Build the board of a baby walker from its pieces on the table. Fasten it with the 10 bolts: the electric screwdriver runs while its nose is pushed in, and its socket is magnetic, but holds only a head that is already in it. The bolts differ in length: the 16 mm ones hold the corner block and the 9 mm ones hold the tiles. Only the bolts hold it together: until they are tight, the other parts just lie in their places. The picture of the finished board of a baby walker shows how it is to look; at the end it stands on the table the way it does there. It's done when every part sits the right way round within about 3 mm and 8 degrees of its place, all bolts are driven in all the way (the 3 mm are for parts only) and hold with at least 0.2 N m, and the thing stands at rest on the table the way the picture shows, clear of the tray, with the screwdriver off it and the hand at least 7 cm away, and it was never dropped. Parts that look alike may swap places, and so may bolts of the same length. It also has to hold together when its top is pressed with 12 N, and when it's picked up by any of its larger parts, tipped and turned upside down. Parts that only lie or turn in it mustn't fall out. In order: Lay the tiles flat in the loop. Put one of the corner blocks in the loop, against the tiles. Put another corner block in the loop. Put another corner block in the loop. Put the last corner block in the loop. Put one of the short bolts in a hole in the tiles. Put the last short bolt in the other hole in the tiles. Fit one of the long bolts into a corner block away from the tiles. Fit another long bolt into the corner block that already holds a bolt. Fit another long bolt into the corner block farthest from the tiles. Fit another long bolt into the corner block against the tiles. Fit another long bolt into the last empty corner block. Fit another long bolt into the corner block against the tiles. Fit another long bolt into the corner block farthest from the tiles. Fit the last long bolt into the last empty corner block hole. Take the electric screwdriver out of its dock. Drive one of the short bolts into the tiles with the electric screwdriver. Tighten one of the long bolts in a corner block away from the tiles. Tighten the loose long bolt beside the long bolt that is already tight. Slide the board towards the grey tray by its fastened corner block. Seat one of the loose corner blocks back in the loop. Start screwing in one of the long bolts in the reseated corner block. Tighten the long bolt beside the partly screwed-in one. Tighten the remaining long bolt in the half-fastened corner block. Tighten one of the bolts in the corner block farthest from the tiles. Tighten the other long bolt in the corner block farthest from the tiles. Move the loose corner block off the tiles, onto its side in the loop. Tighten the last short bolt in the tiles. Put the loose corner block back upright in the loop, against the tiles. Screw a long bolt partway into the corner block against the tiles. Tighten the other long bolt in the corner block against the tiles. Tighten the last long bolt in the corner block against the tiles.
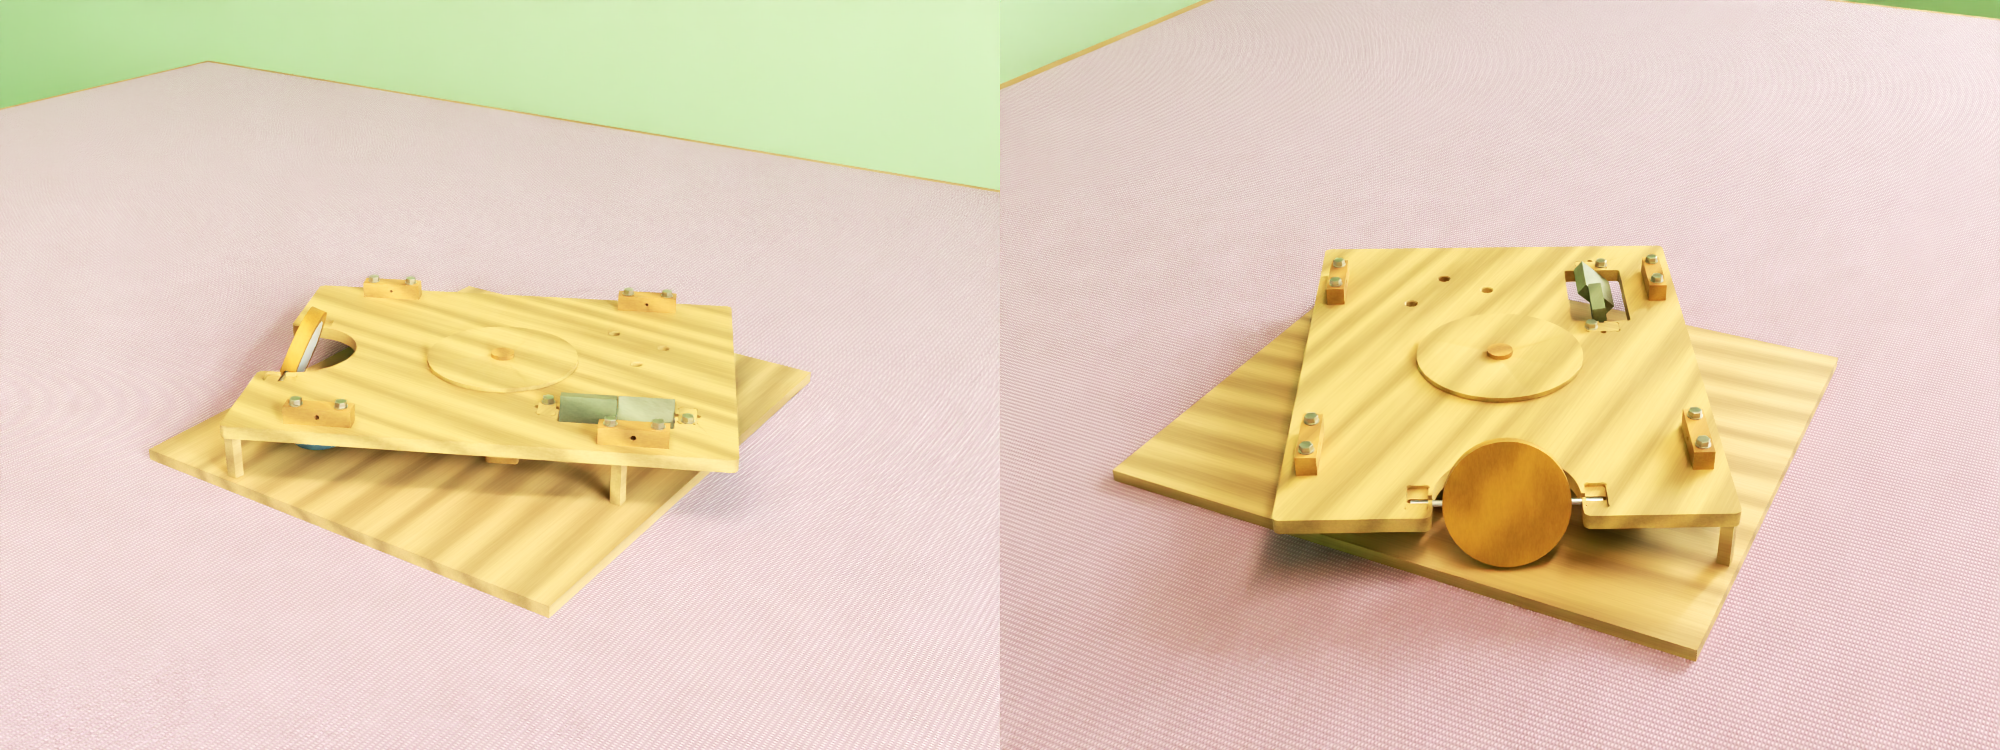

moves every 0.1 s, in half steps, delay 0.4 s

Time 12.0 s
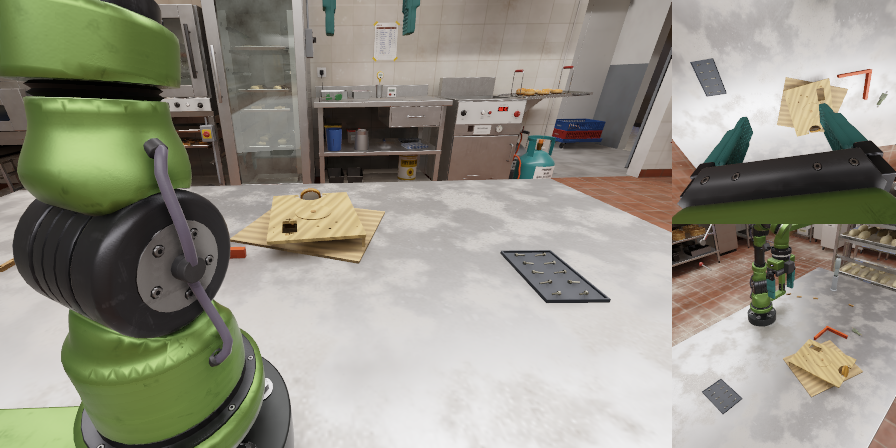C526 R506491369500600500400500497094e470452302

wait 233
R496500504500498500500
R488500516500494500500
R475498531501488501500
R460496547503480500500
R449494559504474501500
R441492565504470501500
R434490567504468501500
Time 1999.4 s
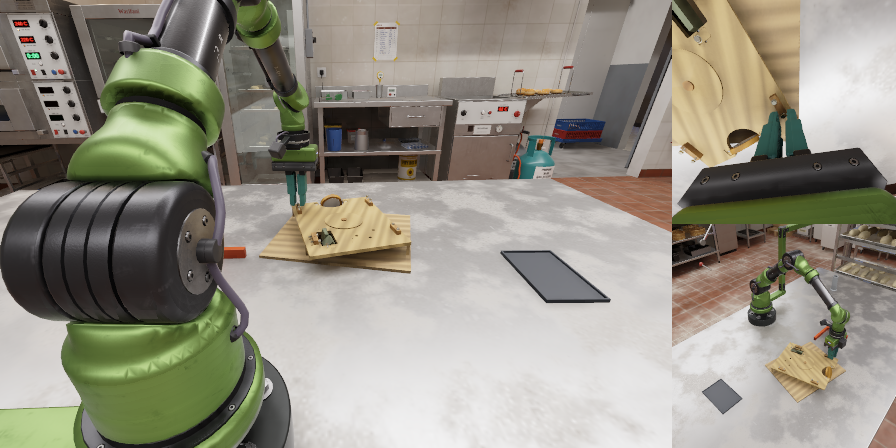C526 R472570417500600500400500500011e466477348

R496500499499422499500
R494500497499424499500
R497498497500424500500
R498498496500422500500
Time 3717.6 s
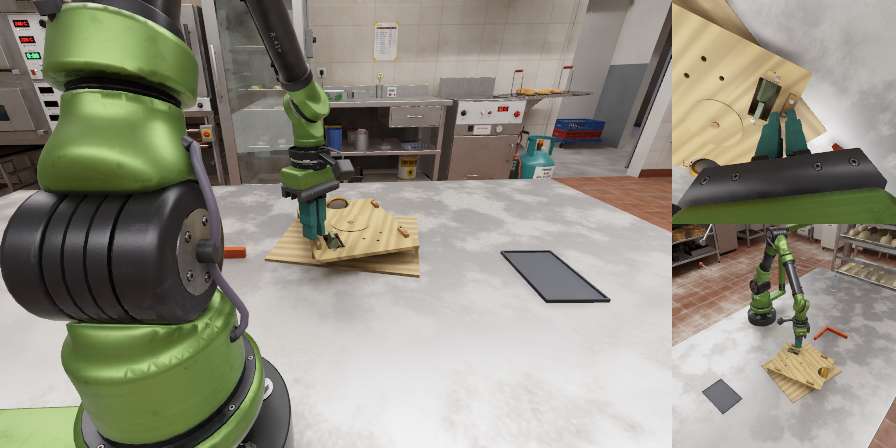C526 R484570376501600500440500420011e466458324

R500500497500422500500
R501500496500428500500
R501500496500442500500
R501500499500462500500
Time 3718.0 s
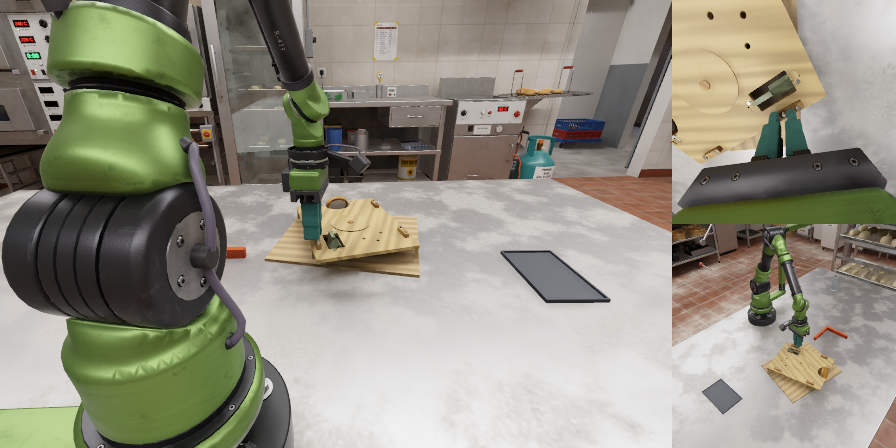C526 R483570375500600500495500400011e469458322

R501500499500482500500
hold
R500500500
hold
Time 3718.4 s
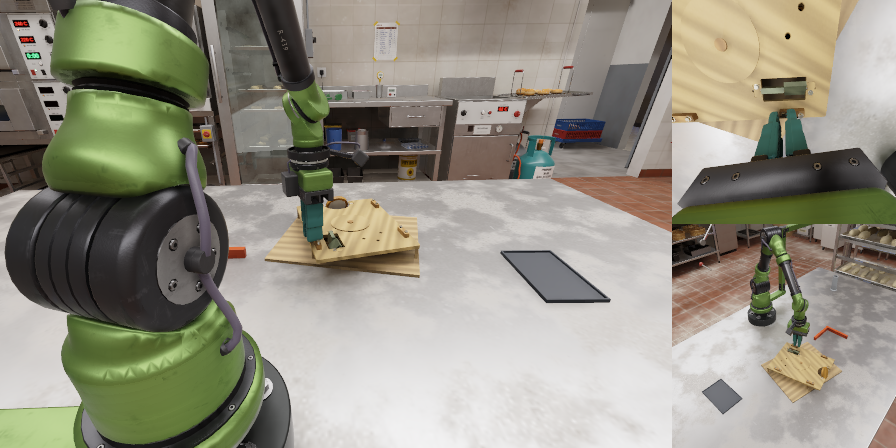C526 R484570374500600500541500409011e471458321

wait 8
R500500500500500500497
hold
hold
hold
R500500500500500500497
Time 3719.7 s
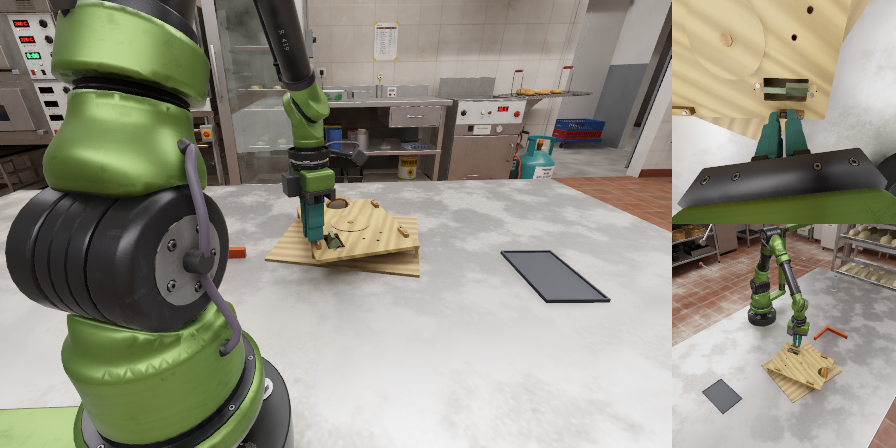C526 R484570374500600500545500411011e472458321

hold
R499500501500506500500
R499502501500522500500
R500502503500542500500
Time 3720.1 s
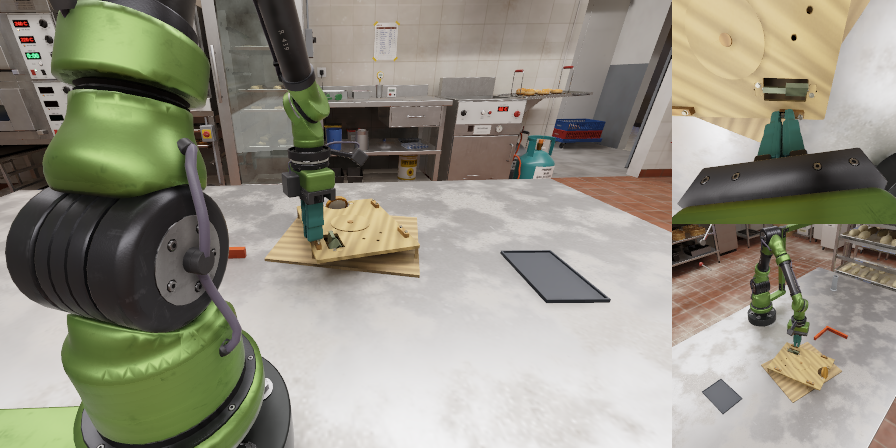C526 R484570374500600500545500411006e472458321

R500502503500562500508
R500502503500574500500
R500502506501578499500
R500500506501578499500
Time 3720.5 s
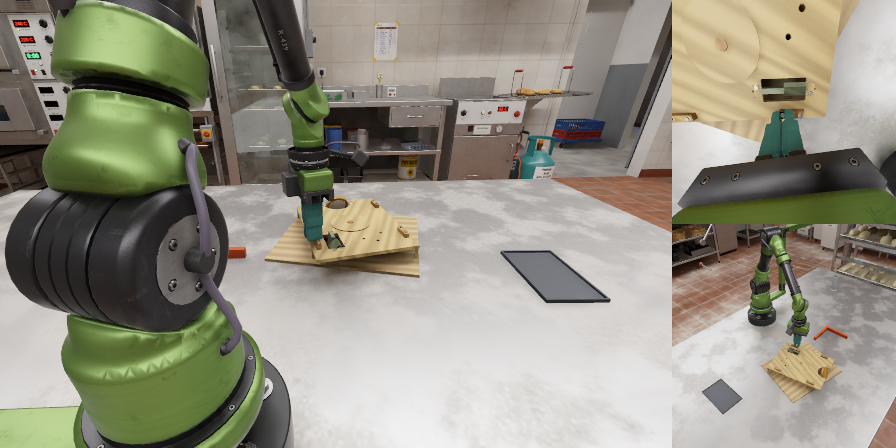C526 R484570374500600499535499406005e471458321

R500500506500578500500
R503500506500578500500
R502502504503580500500e482502508
R503502506503580500500
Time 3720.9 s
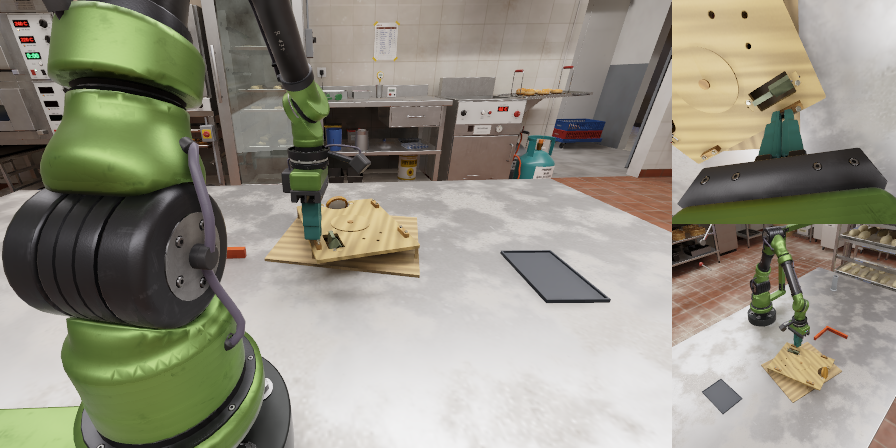C526 R484570375501600499482500402005e469458322

R503502506501578499500
R504502504500578500500
R506502503501578499500
R506500503501578499500
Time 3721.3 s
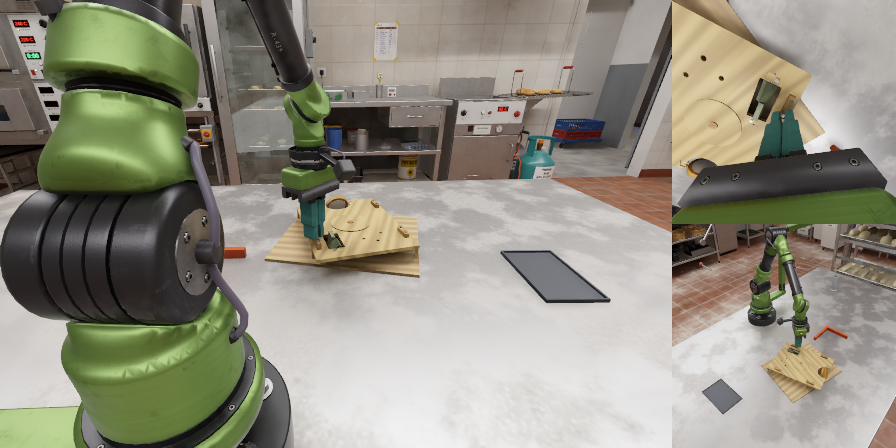C526 R484570376500600500431500428006e466458324

R507500501500578500500
R506500500500578500500
R506500500501578499500
R506500500501578499500
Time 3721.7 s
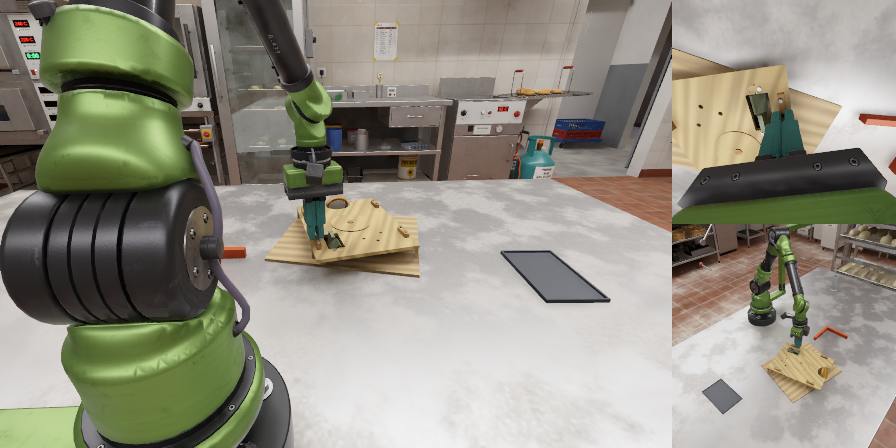C526 R485571376500600500403500477005e463459325

R504500498500578500500
R504500498500578500500
R503500497500578497500e475506507
R501498499500578497500
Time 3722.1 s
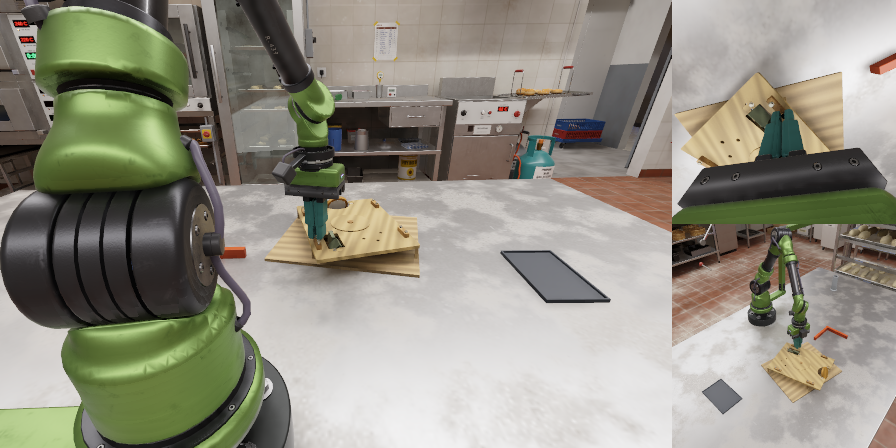C526 R486571376500600500406500534005e461459326

R501498499500580500500
R501500499501580501500
R503500497500578500500
R500500497501570499500
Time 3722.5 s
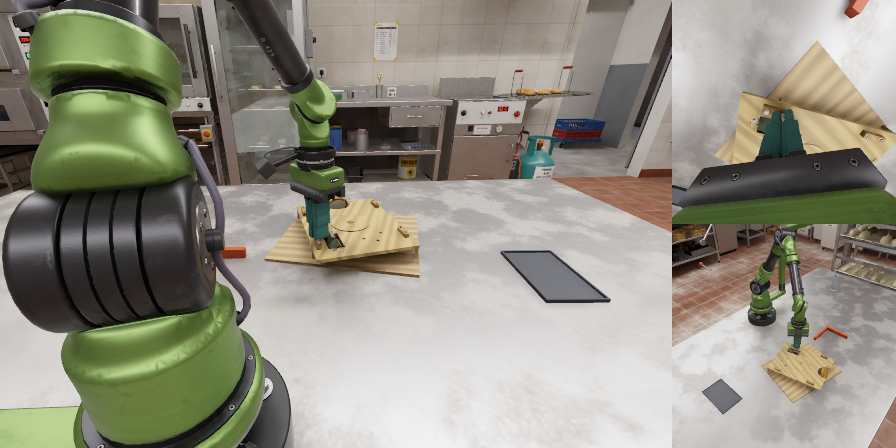C526 R486571376501600499440501580005e457460327

R501500499501556499500
R501500499500536500515
R500500500500516500506
hold
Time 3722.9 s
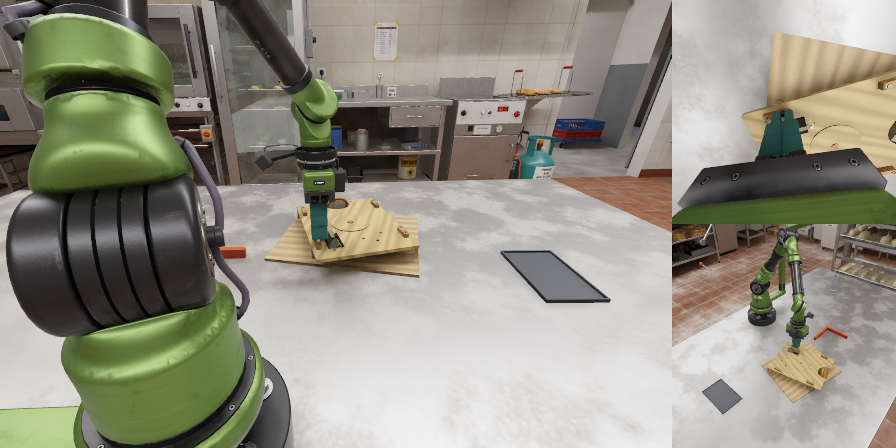C526 R487571375500600499493501600005e452462328

hold
hold
R500500500500500500500
R500500500500492500500
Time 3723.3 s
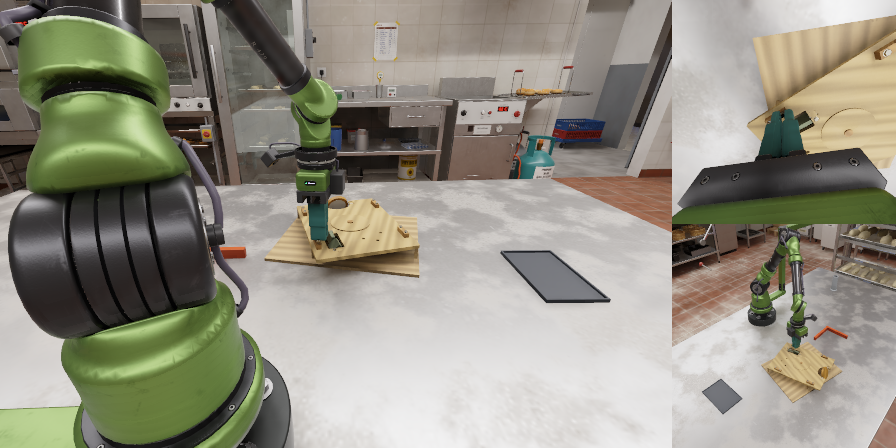C526 R487571375500600499516501599005e450462329

R500502500500478500500
R501502501500458500500
R500500503500438500500
R500500506500426500500
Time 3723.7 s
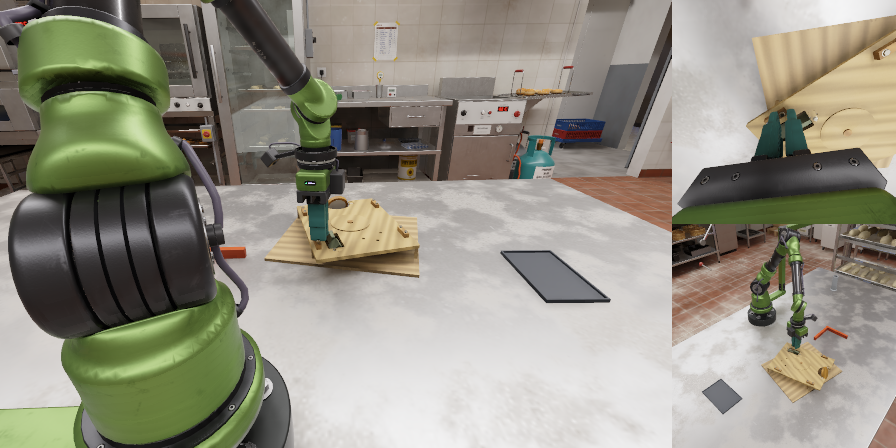C526 R487570375500600500516500599011e450462329

R499500504500422500500
R499500501500422500500
R497500503500422500500
R497500503499422501500
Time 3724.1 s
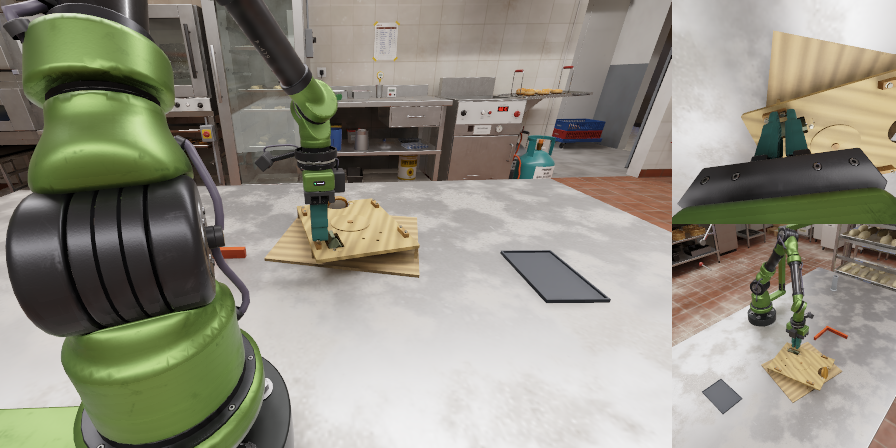C526 R487571375501600500480500598011e453461328

R499498501500422500500
R497498500500422500500
R496500502500422500500
R496502502500422500500e507500498
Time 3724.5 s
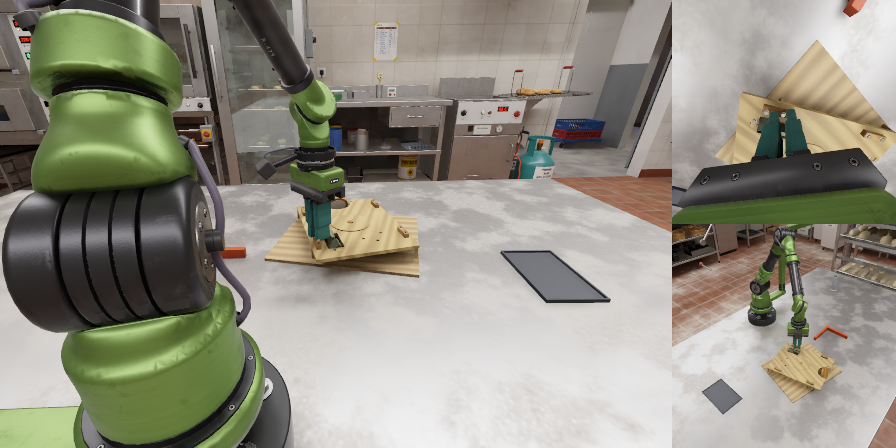C526 R486571376500600500430500571011e457460327

R496500502500422500500
R494500500500422500500
R496498499500422500500
R496500496499422499500
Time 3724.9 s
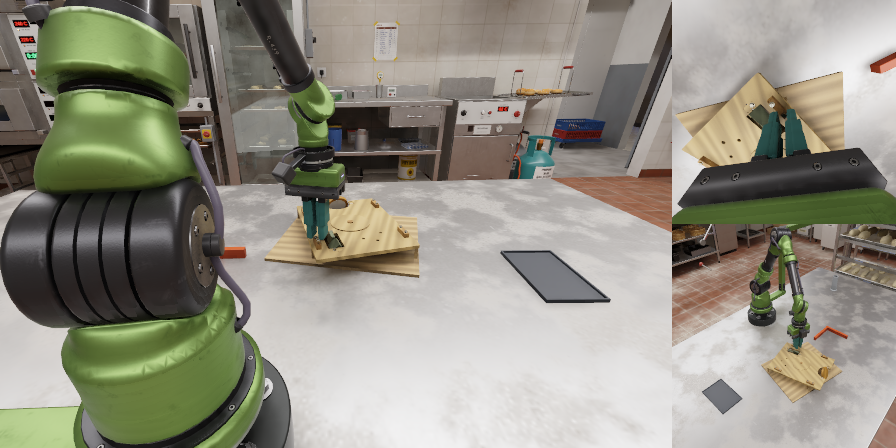C526 R485571376500600500402500521011e461459326

R497500497499422499500
R497500497499422501500
R499500499499422501500
R499500499500422500500
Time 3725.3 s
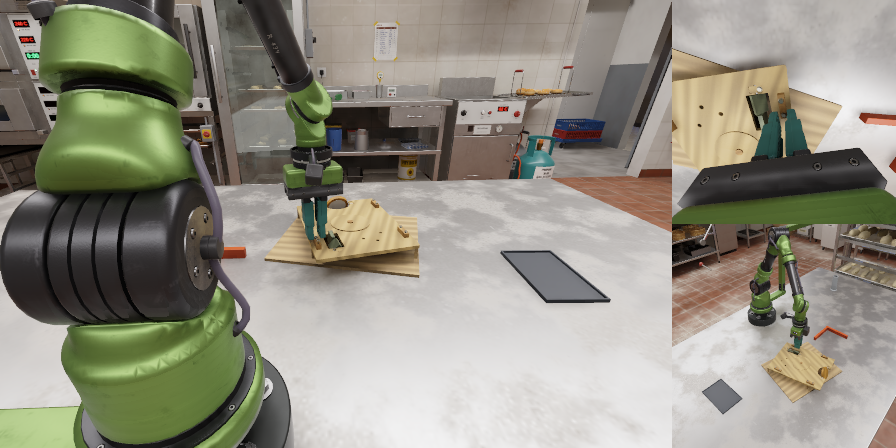C526 R485571376500600500407500464011e463459325

R497500497500422500500
R497500497500422500500
R498500496500420500500
R498500496500420500500
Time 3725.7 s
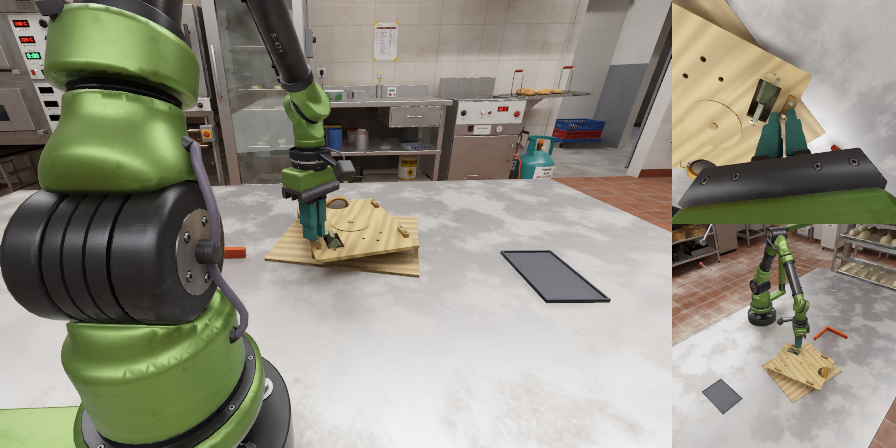C526 R484571376500600499442500419011e466458324

R500500494500422500500
R501500496499430501500
R501500499499444501500
R500500500500464500500
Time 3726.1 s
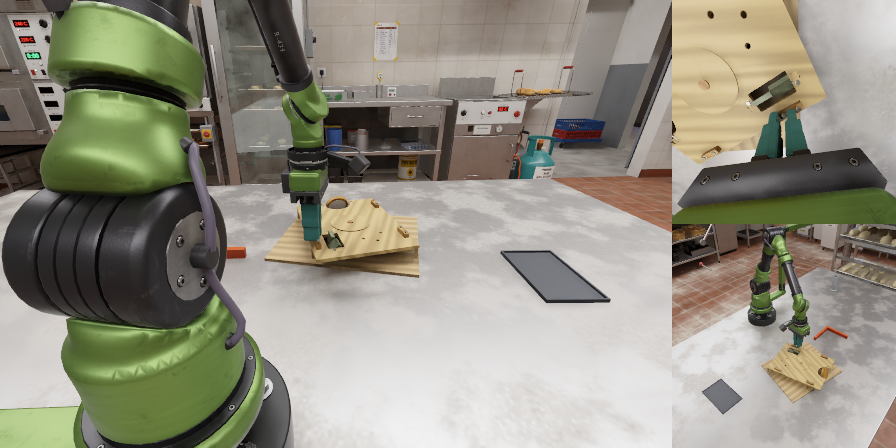C526 R483571375501600500496500400011e469458322

R500500500500484500500
R500500500500496500500
hold
hold
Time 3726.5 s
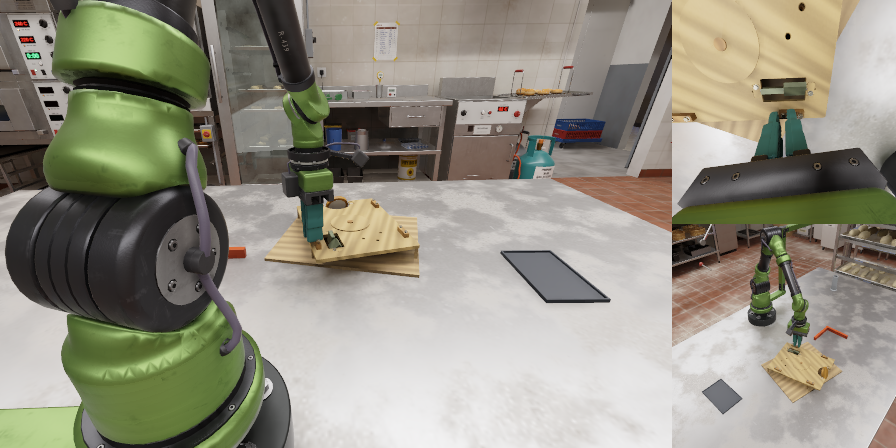C526 R484571374500600499541499409011e472458322

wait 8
R500500500500500500497
R500500500500500500508
hold
R500500500500500500497
R500500500500500500497
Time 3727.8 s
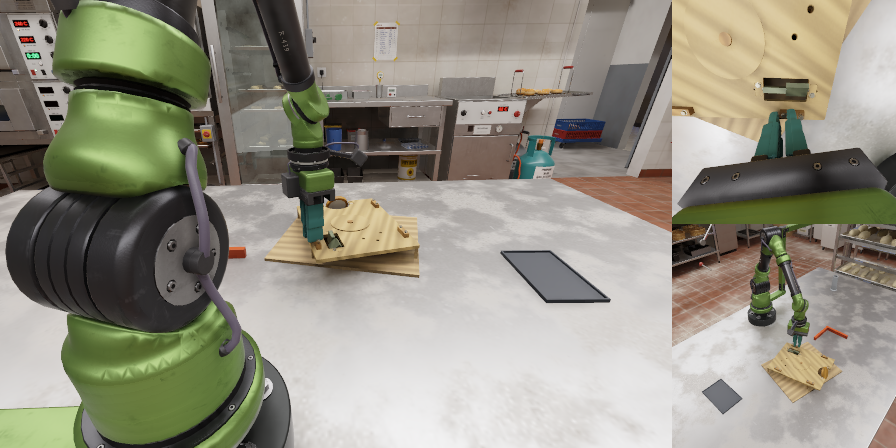C526 R484571374500600499545499411011e472458321

hold
hold
hold
R500500500500502500500
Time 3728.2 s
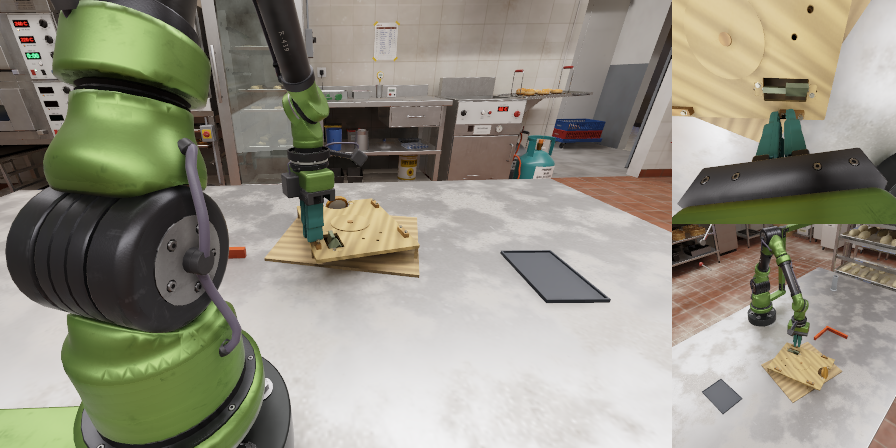C526 R484571374500600499545499411009e472458321

R499498501500516500500
R499498501500534500500
R499500501501554501500
R500500503500568500500
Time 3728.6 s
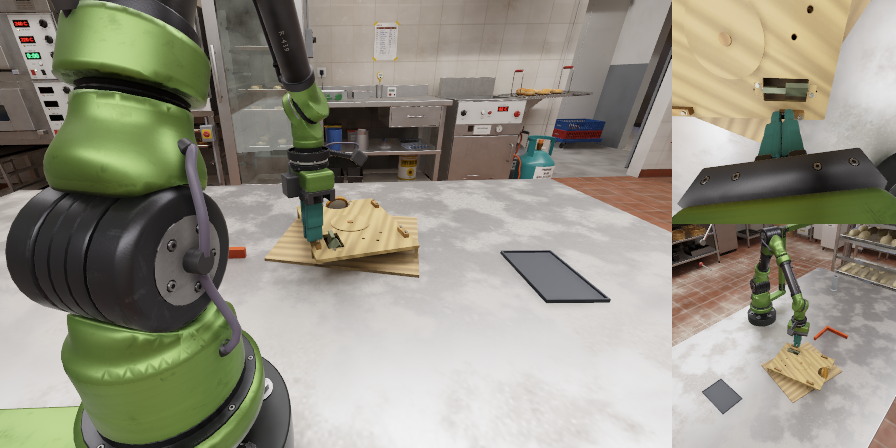C526 R484571374500600499545499411005e472458321

R500500503500576500500
R500500503500578500500
R502500504500580500500
R503502503499580499500
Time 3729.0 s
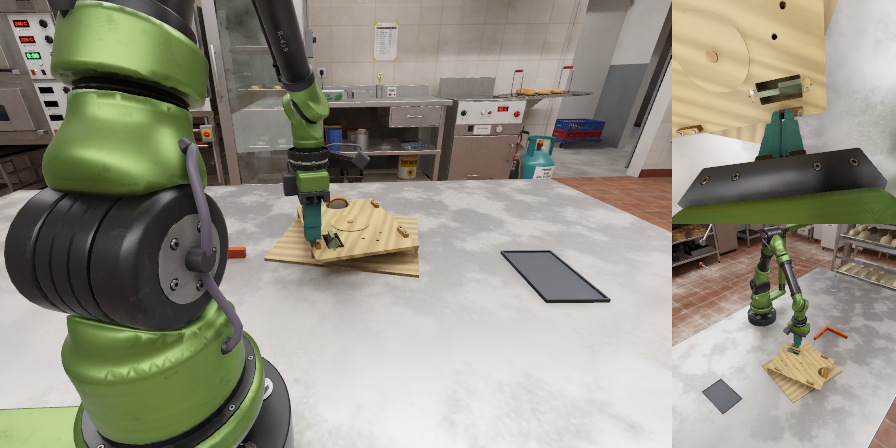C526 R483571375500600500517500401005e471458322

R503500503501578499500e479502508
R502500504501578499500
R503500506500578500500
R504500504500578500500
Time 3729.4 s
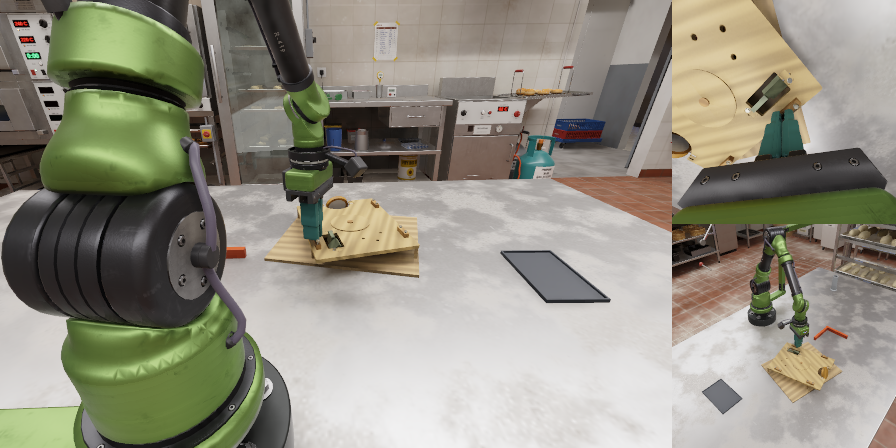C526 R484571375500600500460499408005e469458323

R504500501501578499500
R504500501501578499500
R504500501500578500500
R506500500500578500500
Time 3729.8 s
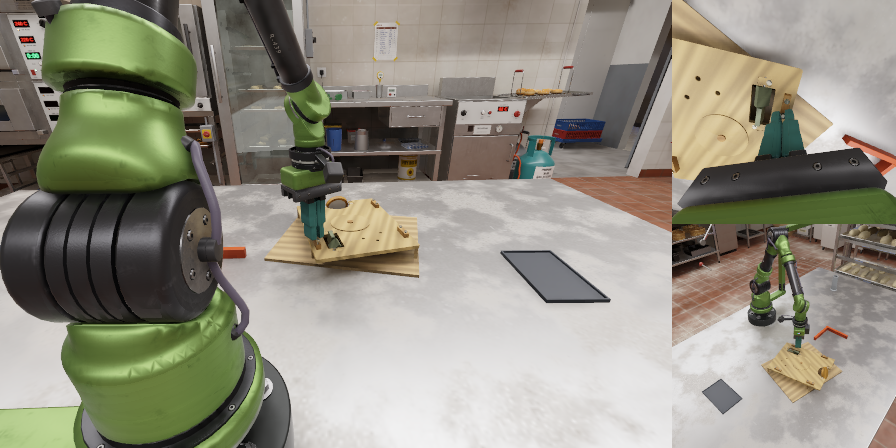C526 R484571376500600499416499445005e465459324

R506500500500578500500
R506500500500578500500
R506500500500578497500
R504502498500578497500
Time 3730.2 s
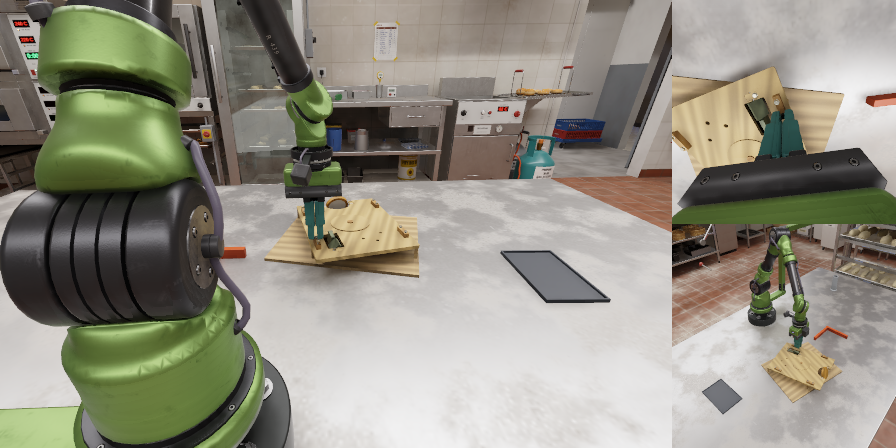C526 R485571376500600500400500500005e462459325

R506500497500578500500
R504500496500580500500
R504500496500580500500
R503500497500578500500e473506506
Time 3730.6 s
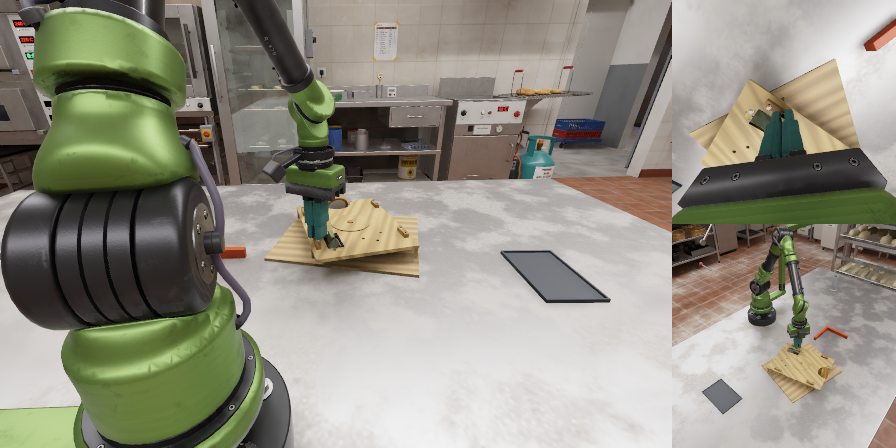C526 R486571376501600499416501555005e459460326

R501500496499578499500
R501500496499576499500
R500500497501562499500
R500500497501544499515
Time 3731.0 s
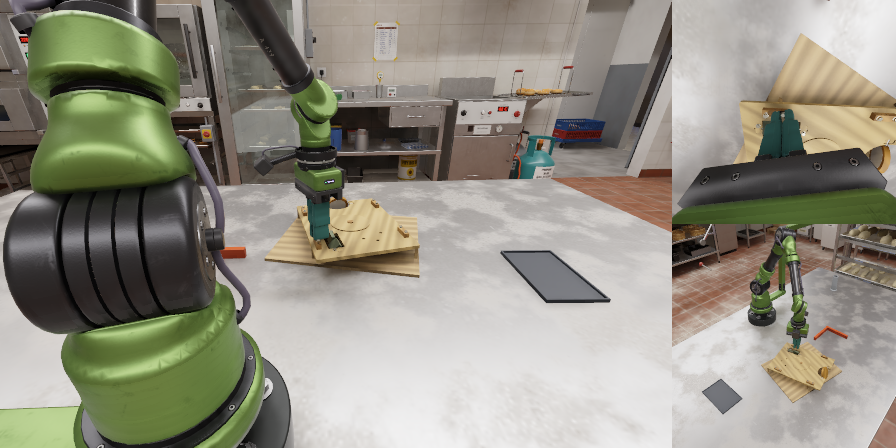C526 R487571376500600500460500592005e456461327

R500500500500524500506
hold
hold
hold
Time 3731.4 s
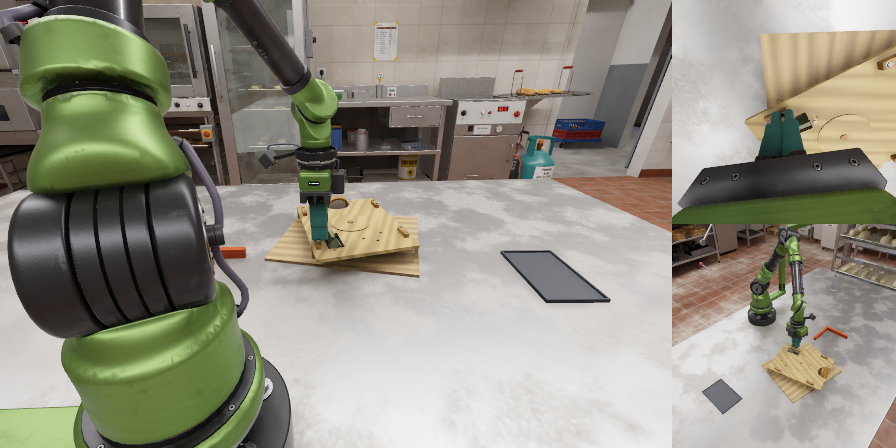C526 R487571375501600500509500600005e451462329

R500502497500500500497
R499500499500496500500
R499500501500484500500
R500502503500466500500
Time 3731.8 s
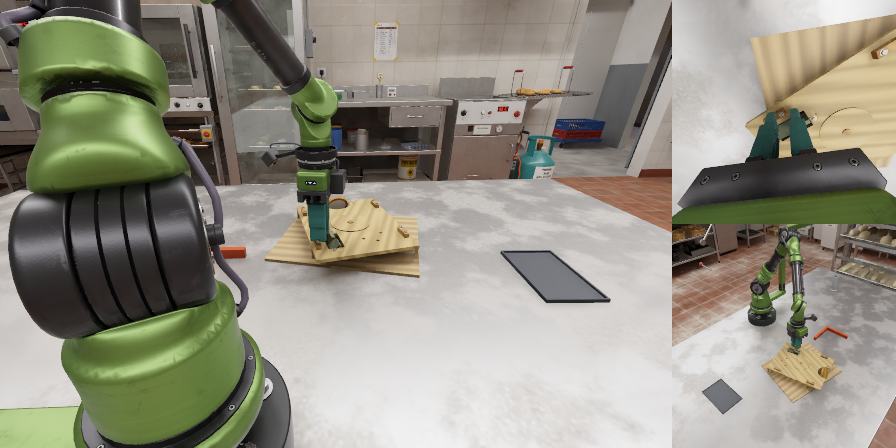C526 R487571375500600499516500599012e450462329

R500502503500446500500
R500500503500430500497
R499500504500422500500
R497498503500422500500
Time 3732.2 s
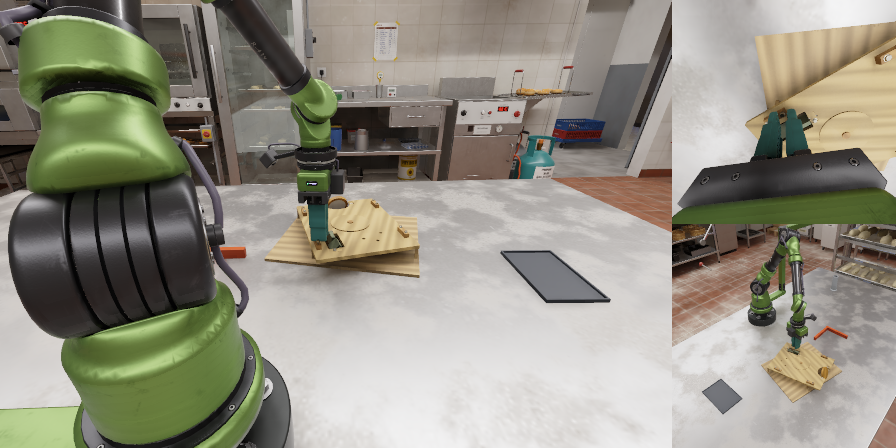C526 R487571375500600500508500600016e450462329

R497498503500422500500
R497500503500422500500
R497500503500422500500
R497498503499422501500
